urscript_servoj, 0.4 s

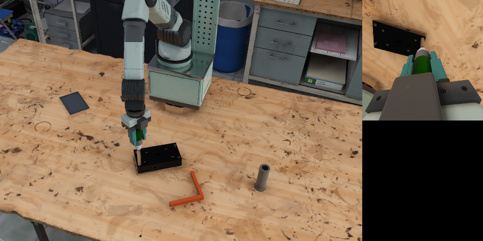R joints 12 39 19 105 -19 39 -44, 482 -10 188, 1 1 -100, 87 -49 0, 34. Camera 1398 423 1161, -72 -21 -66, -30 95 3
servoj([0.2160, 0.6889, 0.3378, 1.8246, -0.3230, 0.6775, -0.7612])
rq_move(164)

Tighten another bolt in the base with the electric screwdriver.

servoj([0.2115, 0.6953, 0.3320, 1.8272, -0.3255, 0.6661, -0.7531])
rq_move(191)
